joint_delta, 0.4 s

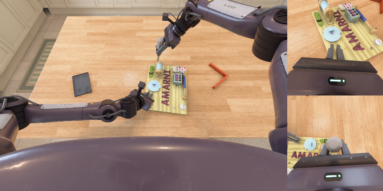R joints 93 18 -115 48 -47 46 46, 661 -80 148, 1 57 -82, 100 0 1, 34. L joints 46 39 -96 113 7 -48 -116, 441 -31 38, 62 -44 -64, -58 -82 0, 9. Torso joints 709. Base. Head 0 62. Camera 119 0 640, 47 0 -88, 0 -100 0

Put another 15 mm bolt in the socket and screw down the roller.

R497495497494499501501466 L498497496492506506497501 B500500500 E500499
